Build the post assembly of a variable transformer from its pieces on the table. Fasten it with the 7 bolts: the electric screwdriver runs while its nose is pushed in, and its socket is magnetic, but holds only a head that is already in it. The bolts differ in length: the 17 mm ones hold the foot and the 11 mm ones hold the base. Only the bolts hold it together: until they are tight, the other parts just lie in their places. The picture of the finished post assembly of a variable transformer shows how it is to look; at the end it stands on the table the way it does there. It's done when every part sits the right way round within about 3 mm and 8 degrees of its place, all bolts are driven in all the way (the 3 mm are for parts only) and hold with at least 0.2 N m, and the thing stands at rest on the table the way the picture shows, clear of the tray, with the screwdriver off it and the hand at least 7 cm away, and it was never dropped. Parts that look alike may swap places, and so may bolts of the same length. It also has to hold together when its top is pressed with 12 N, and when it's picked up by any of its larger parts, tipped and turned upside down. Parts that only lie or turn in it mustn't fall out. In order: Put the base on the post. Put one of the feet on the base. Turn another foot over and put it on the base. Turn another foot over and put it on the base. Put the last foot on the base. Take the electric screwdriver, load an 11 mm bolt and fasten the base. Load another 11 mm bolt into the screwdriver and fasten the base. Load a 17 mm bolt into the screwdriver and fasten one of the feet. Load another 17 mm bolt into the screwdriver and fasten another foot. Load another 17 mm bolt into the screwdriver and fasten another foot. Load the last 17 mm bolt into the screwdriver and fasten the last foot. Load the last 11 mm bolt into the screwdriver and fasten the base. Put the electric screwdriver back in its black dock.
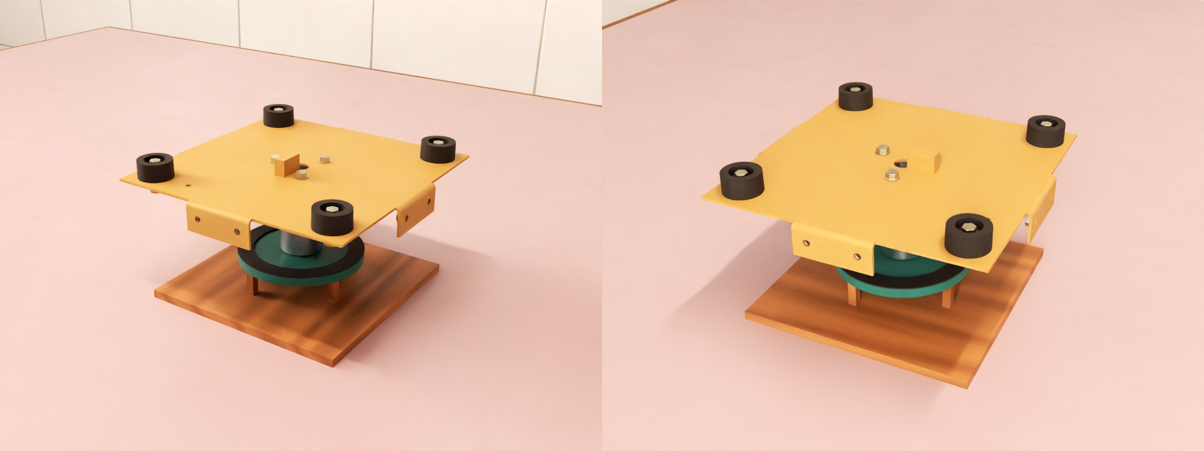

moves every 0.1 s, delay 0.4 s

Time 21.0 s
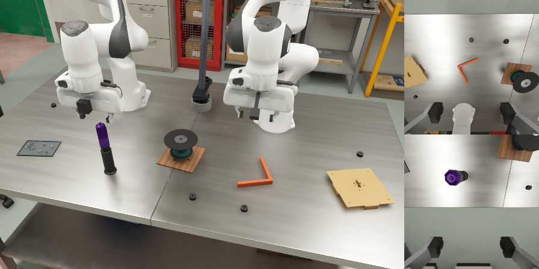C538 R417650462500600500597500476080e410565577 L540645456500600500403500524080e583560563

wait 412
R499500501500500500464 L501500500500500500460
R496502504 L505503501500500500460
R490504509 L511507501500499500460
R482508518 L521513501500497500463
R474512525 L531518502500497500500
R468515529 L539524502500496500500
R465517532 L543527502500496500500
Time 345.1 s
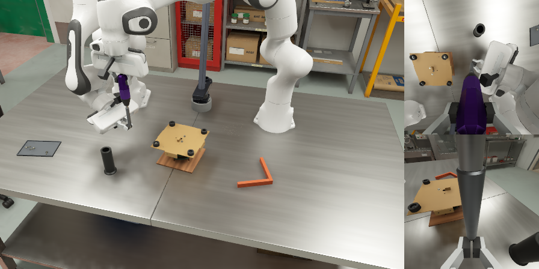C538 R430692509575538446441500419003e404563581 L430643509500600500407500537034e544572545

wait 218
R500500500499500500514
R500500500499500500506
R500500500500500500500
hold
R498499502 L499495501
R494497505 L499489501
R487495508500499501500 L507487504
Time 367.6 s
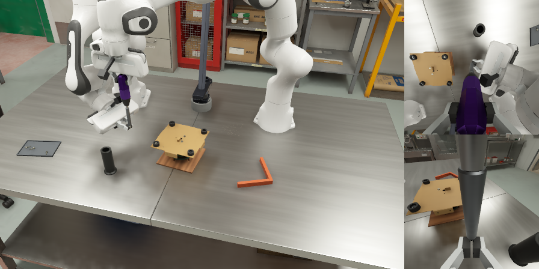C538 R430692509575538446441500419007e404564581 L430643509500600500407500537034e544572545

R481492512499498504500 L523491510
R477493513496496510500 L537496516
R477498510493492519500 L545499521
R478502506492488525500 L548502523
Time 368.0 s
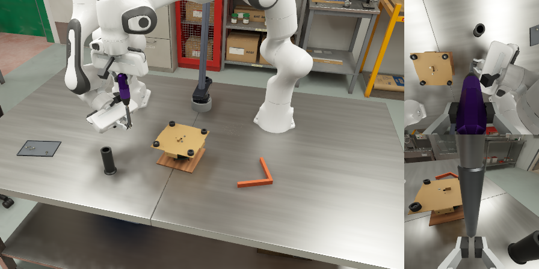C538 R429692510575538446441500419008e404563582 L430642509500600500407500537034e544572545

R476503502492486527500 L549502524
R474504500492485526500 L547504523
R475505500493484526500 L542508521
R477506500494482525500 L532512515
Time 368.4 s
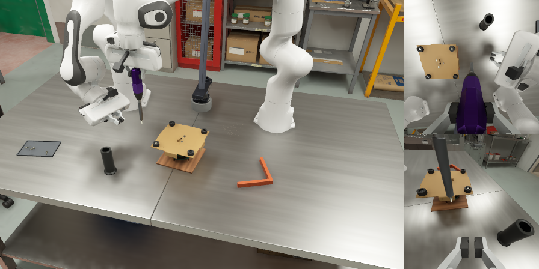C538 R420690515572546448448486416008e407561591 L444640515499600500407499537034e557565551

R479506500495481525500 L518512507
R478506501495480525500 L507509502
R479506501496479524500
R478506501498478522500
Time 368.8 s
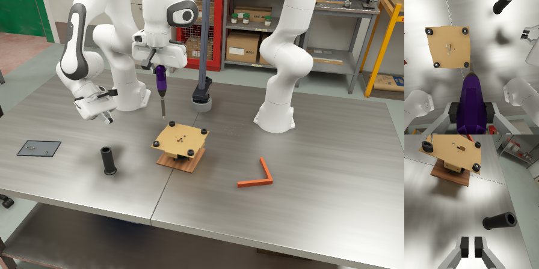C538 R409691516561566456478461410008e409560595 L464643525499600500407499538034e575560561

R479506501499478521500
R479505501500477521500
R479505501501475520500 L500499500
R478505501502475519500
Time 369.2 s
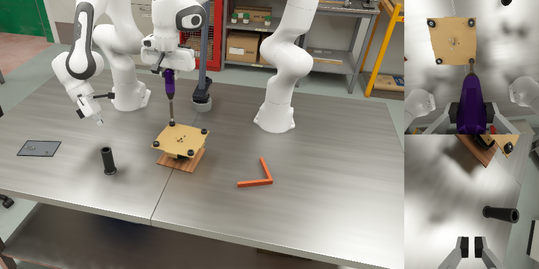C538 R400694517546583467521454414008e410560595 L469647527500600500407500537034e578560563

R477506501504475518500
R477506500505474517500
R477505500506474516500
R477505501505473514500
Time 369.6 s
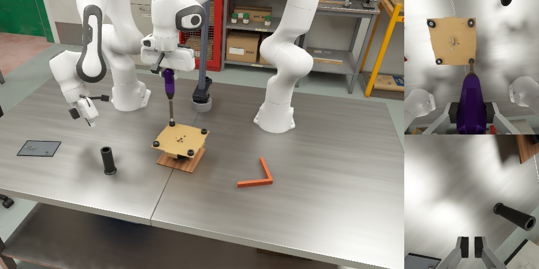C538 R389696517526595482567469432008e408561592 L469647527500600500407500537034e578560563

R477505501503472509500
R476506500502471505500
R476505499501470502500
R476505500500469500500
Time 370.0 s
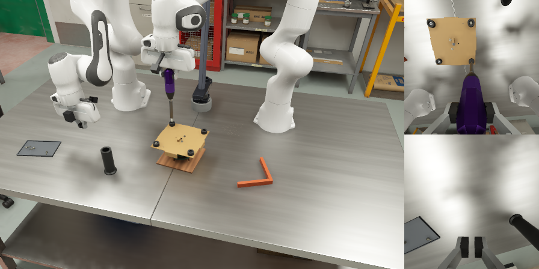C538 R380698518509600495590490458008e406561589 L469647527500600500407500537034e578560563

R476504501499469500500
R476505502500470500500
R476505500500470500500
R476506500500470500500
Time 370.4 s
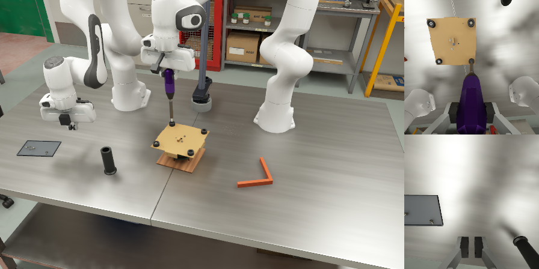C538 R370700518500600501600500502008e400563586 L469647527500600500407500537034e578560563

R476506500499470500500
R475505501500470501500e482505497
R476505501500470501500
R476505501500470500500
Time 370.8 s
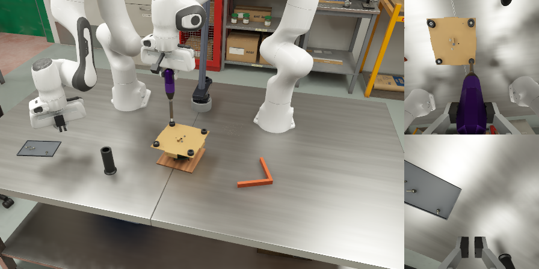C538 R358703518501600500585499553008e393565582 L469647527500600500407500537034e578560563

R476506501500469500500
R475506501500470500500
R475505501499470500500
R474504501499470500500
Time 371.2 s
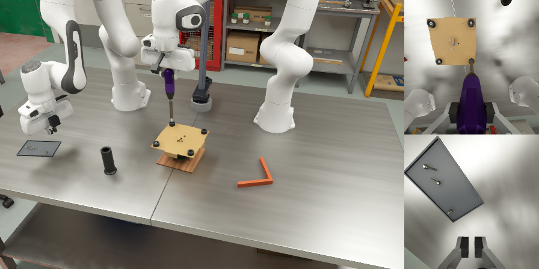C538 R348705518500600500552500586008e385567581 L469647527500600500407500537034e578560563

R472506500500470500500
R473507500500470500500
R476509501500470500500
R479509501499471501500
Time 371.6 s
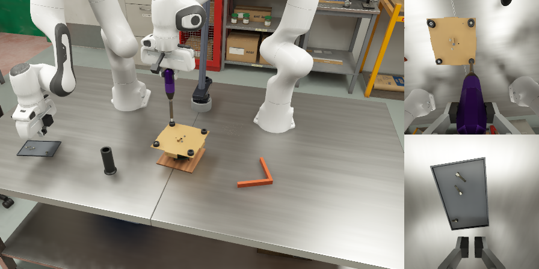C538 R337708519500600500507500600008e377570580 L469647527500600500407500538034e578560563

R484511501499474500500
R488511500500481500500
R493513500500491500500
R496510500
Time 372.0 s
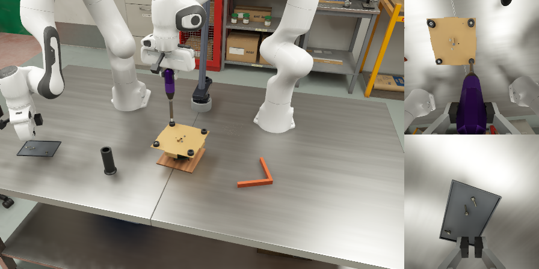C538 R327710519500600501466500594008e370574581 L469647527500600500407500537034e578560563

R499506501
hold
R500500500
hold
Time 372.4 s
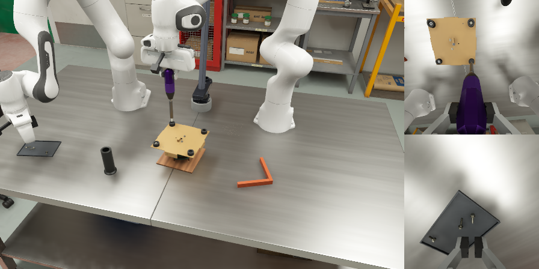C538 R321715519500600500440500580008e364578580 L469647527500600500407500537034e578560563

hold
hold
hold
hold
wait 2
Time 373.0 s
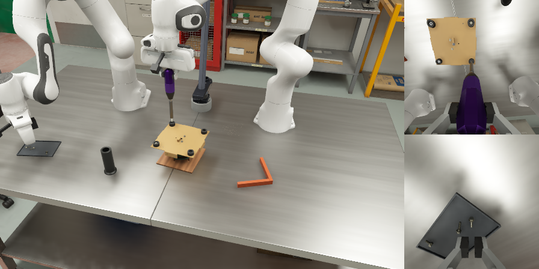C538 R321717519500600500441500581008e363579580 L469647527500600500407500537034e578560563

hold
hold
hold
hold
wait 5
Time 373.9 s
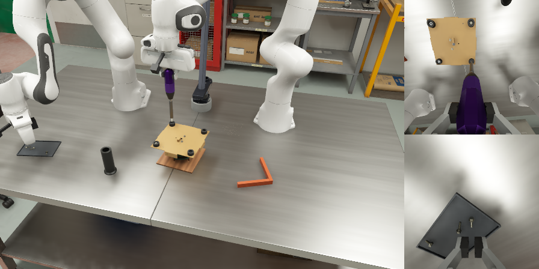C538 R321717519500600500441500581008e363579580 L469647527500600500407500537034e578560563

hold
hold
hold
hold
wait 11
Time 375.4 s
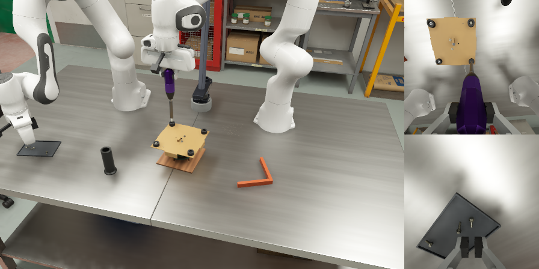C538 R321717519500600500441500581008e363579580 L469647527500600500407500537034e578560563

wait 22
R500503500 L500500500
R500506500 L500501499
R501510500 L500501499
R500512499 L500501500
R500511499
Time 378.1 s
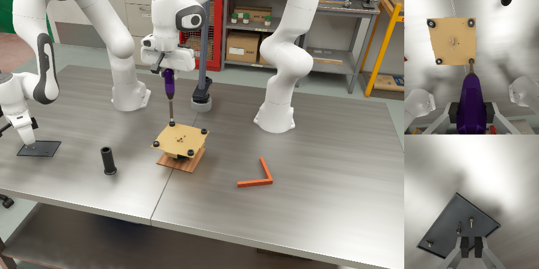C538 R321717519500600500441500581008e363579580 L469647527500600500407500537034e578560563

R500508500 L500501500
R499505500 L500501500
hold
R500502500 L500500500
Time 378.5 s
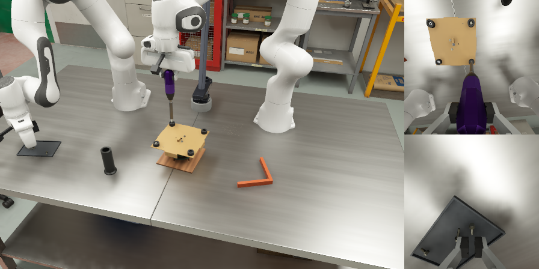C538 R321722519500600500441500581008e360582578 L469648527500600500407500537034e578560563

L500500500
R500502500 L500501500
R500500500500500500492
R500500500 L500500500
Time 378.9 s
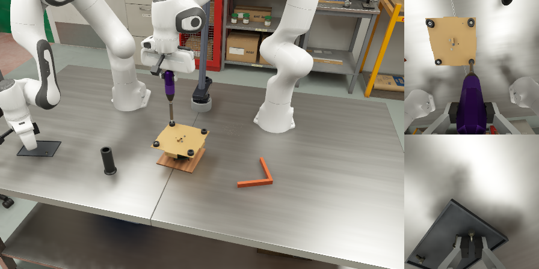C538 R321723519500600500441500581008e359583577 L469649527500600500407500537034e578560563

L500500500
L500501500
L500501500
L500501500
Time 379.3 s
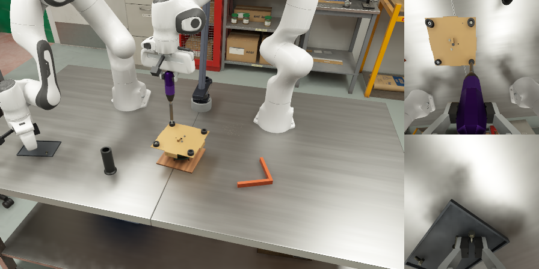C538 R321724519500600500441500581003e359583577 L469650527500600500407500537034e577560563

L500501500
hold
hold
hold
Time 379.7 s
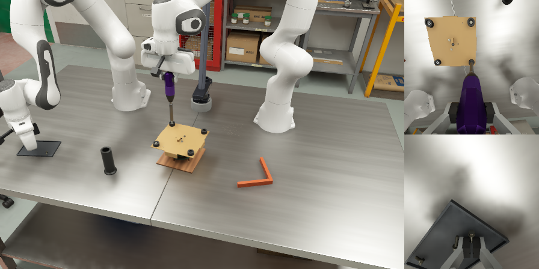C538 R321724519500600500441500581003e359583577 L469650527500600500407500538034e577560562

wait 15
L500499499
hold
L501500499
hold
hold
L500499500
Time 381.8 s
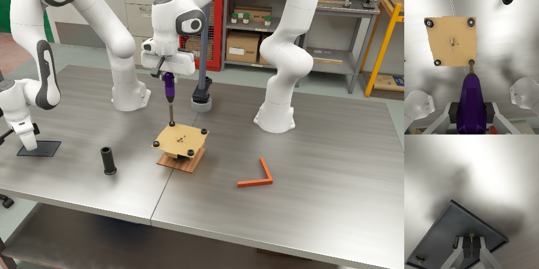C538 R321724519500600500441500581003e359583577 L469651526500600500407500538034e577560562

L499500500
hold
L500500500
L500500500
L500501500
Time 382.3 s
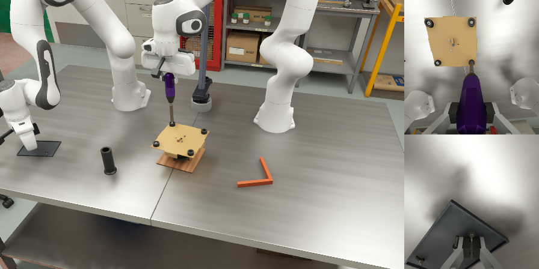C538 R321724519500600500441500581003e359583577 L469651526500600500407500537034e577560562

hold
L500500500
L500500500
hold
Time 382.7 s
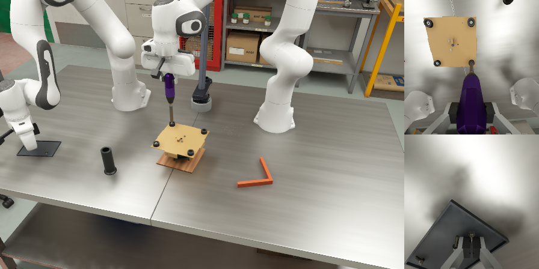C538 R321724519500600500441500581003e359583577 L469652526500600500407500538034e577560562

L500500500
L500499501
hold
L500499501
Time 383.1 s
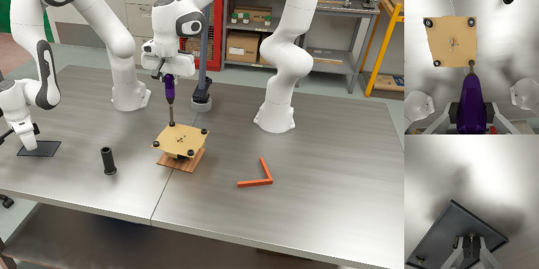C538 R321724519500600500441500581003e359583577 L469652526500600500407500538034e576560562

hold
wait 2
L499499500
L499499499
L500500499
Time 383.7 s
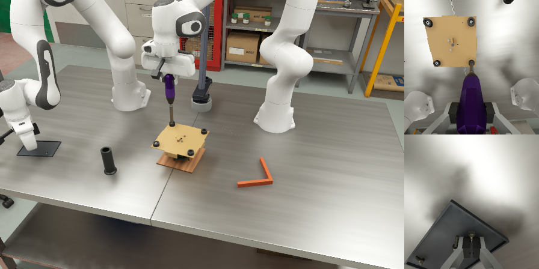C538 R321724519500600500441500581003e359583577 L469652527500600500407500538034e576560562

hold
hold
hold
hold
hold
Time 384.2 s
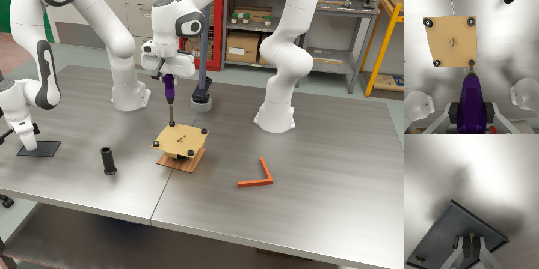C538 R321724519500600500441500581003e359583577 L469652526500600500407500538034e576560562

hold
hold
hold
hold
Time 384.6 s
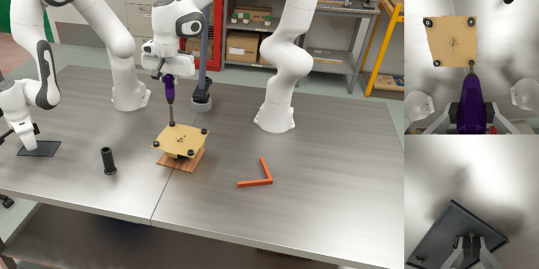C538 R321724519500600500441500581003e359583577 L469652526500600500407500538034e576560562

hold
hold
hold
hold
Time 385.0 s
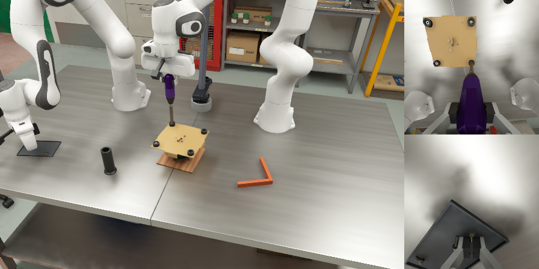C538 R321724519500600500441500581003e359583577 L469652526500600500407500538034e576560562

R500499500
R500494500 L500501500
R501487500500501500500 L500503500
R503478499500504500500
R507474499500509500500 L500503501
R513478498500518500500 L501503501
R520487499501526500500 L501504500
R526492499501530500500
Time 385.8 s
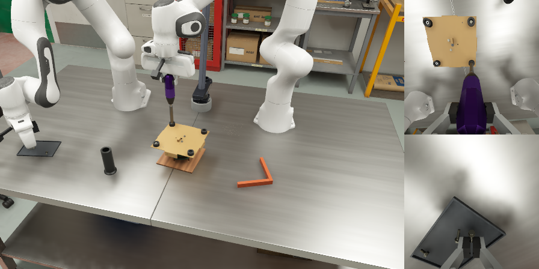C538 R321720518500600500442500582003e360581578 L469653526500600500407500538034e576560562

R527493499500530500500 L500503500
R527495499500529500500
R526496499500529500500
R526495499500530500500 L500504500
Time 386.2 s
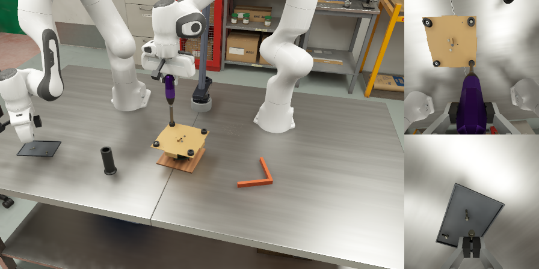C538 R328712518500600500470500596003e369575580 L469653526500600500407500538034e576560562

R526494498500530500500
R526495498501530499500
R526495499501530499500
R526495499500530500500 L500504500
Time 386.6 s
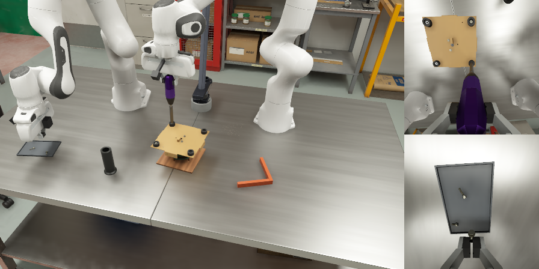C538 R339709518500600500516500599003e377571579 L469653526500600500407500537034e576560562

R526495498500530500500
R526496498500530500500
R527495498500530500500 L501503500
R526495498500530500500 L501504500
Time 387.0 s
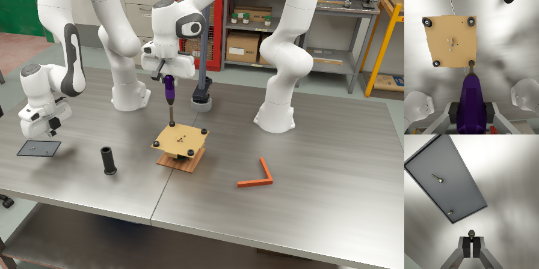C538 R351707517500600500559500581003e385568579 L469653526500600500407500537034e576560562

R526495499500530499500
R526495499500530499500
R526495499500529499500
R526496498500529496500 L500504501
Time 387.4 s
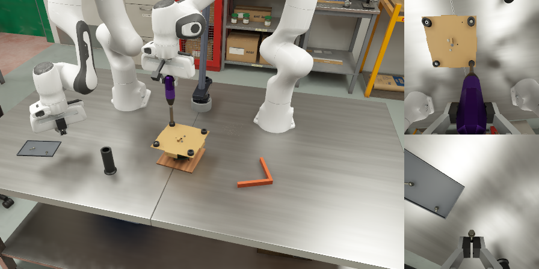C538 R362705516499600500589501545003e392565580 L469654526500600500407500538034e576560562

R525496498498528493500
R523496498497525489500 L500504500
R522496498496524485500 L501504500
R523496498497524482500
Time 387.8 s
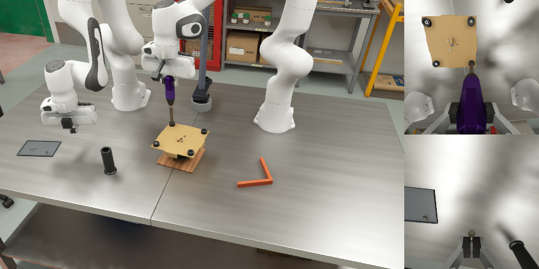C538 R374703516501600500600499500003e398563583 L469654526500600500407500537034e576560562

R523496498498524481500 L500504500
R523496498499523481500
R523495498501523480500 L500504500
R522494497502522479500
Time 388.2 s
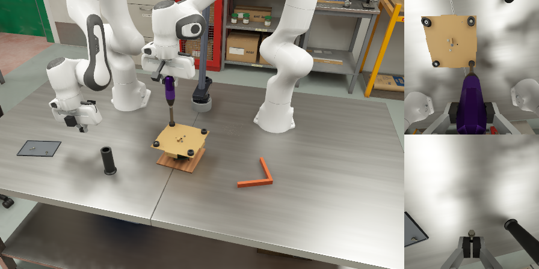C538 R384701515518598491591480463003e403562585 L469654526500600500407500537034e575560562

R522494498503521478500
R521494499505521477500
R520494499506520476500
R520495499507519475500
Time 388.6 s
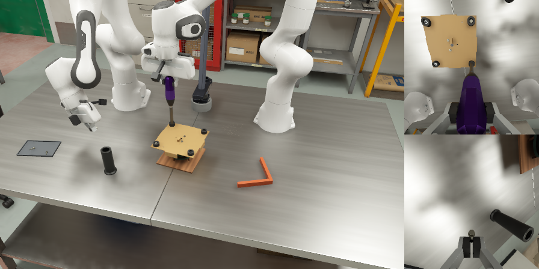C538 R394699514540589480563457435003e405562586 L469655526500600500407500537034e575560562

R521495499508517475500
R523495500509516475500
R524494499510515475500
R525495499511513474500 L500500501500499500500
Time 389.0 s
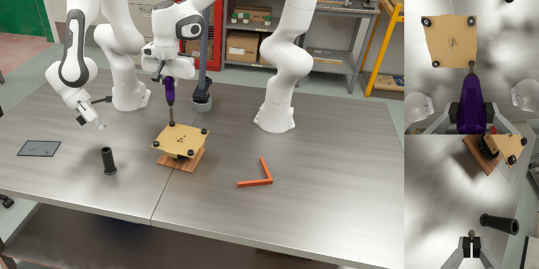C538 R403697513560574470523448418003e404562587 L469655526500600500407500537034e575560562

R525495498512512473500 L501498500500497500500
R524495497512510473500 L501497500500497500500
R522496497512509474500 L500496500500497500500
R520497497512507476500 L500493500500498500500
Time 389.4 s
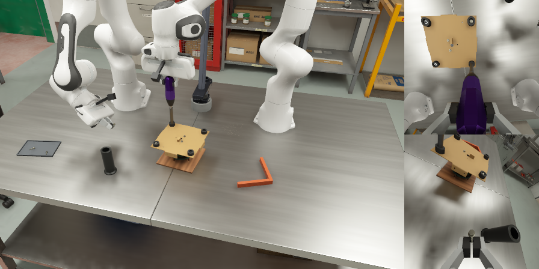C538 R414694513576553462484459410003e401563584 L469655526500600500407500537034e575560562

R518498497510504480500 L499490500500498500500
R516500496505502489500 L499488500
R513502496502501496500 L500487500
R508501498 L500485500
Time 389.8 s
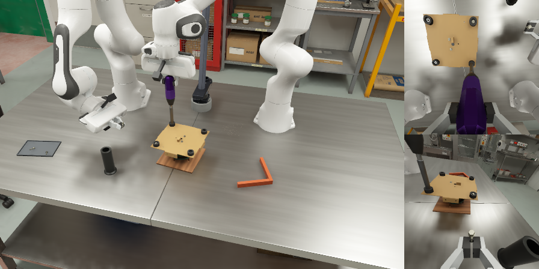C538 R425692511586527457458491410003e394567575 L469653526500600500406500533034e576560562

L500484500
L500487500
L500491500
L500495500
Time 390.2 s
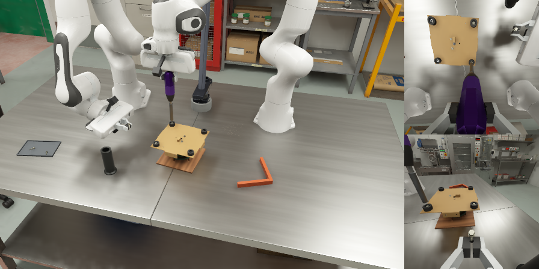C538 R430692509588520457456500410003e393569571 L469649526500600500405500532034e577560563

hold
hold
hold
hold
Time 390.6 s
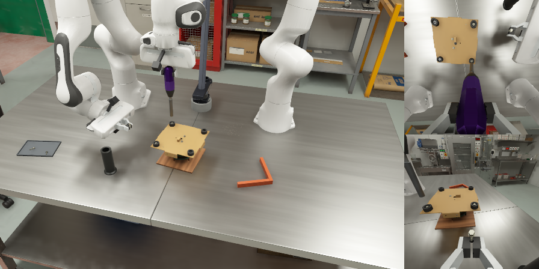C538 R431692510588520457456500410003e393569571 L469644526500600500405500532034e579560564

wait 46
L498499499
L493497497500501500500
L485494493500503500500
L475491489500505500500
L466489485500507500500
L458487482500509500500
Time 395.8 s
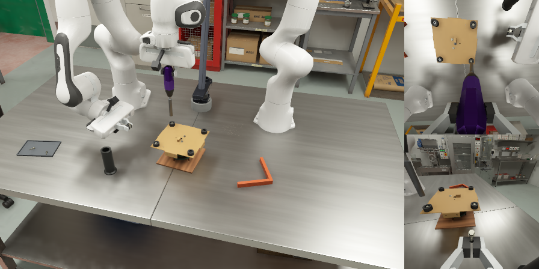C538 R431692510588520457456500410003e393569571 L468644526500600500405500532034e578560563

L455486479500509500500
L454486478500509501500
L456488479500509501500
L460495483500509501500
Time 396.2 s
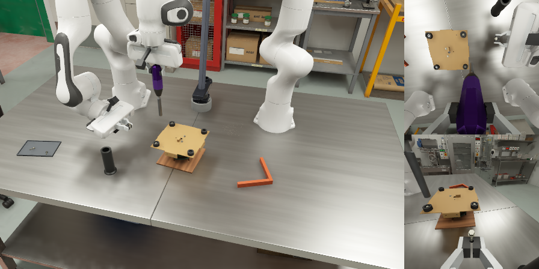C538 R431692510588520457456500410003e393569571 L454639520501600500409501542034e565562556

L468503487500507501500
L482509492e482510495
L493509497
L498504500
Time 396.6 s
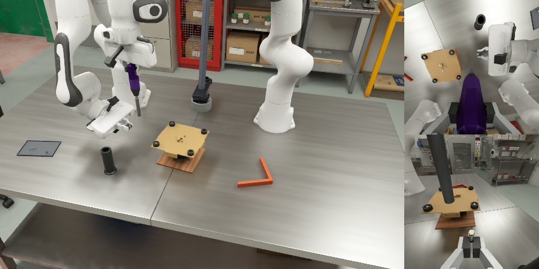C538 R431692510588520457456500410003e393569571 L437635512501600500415501553034e553567549

hold
hold
hold
hold
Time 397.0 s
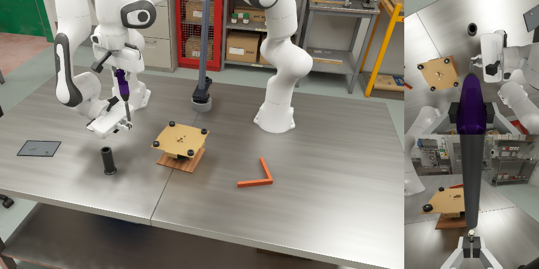C538 R431692510588520457456500410003e393569571 L430639509500600500418500557034e544572545

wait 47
L500500500
L500501501
L500502501
L500502501
L500502500
L500502500
